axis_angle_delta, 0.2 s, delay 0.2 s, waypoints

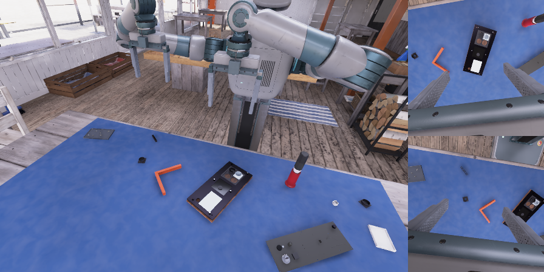R 396 -423 423, 0 0 -100, 0 100 0, 128. L 518 -64 416, 0 0 -100, 0 100 0, 128. Base. Camera 1103 5 726, -77 -20 -61, -29 96 4

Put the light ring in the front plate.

right position: 0.0 0.1 0.1; rotation: -0.97 0.15 0.20 0.1
left position: 0.0 0.1 0.0; rotation: -0.98 0.17 -0.04 0.1
base: -1.8 -5.2 0.0
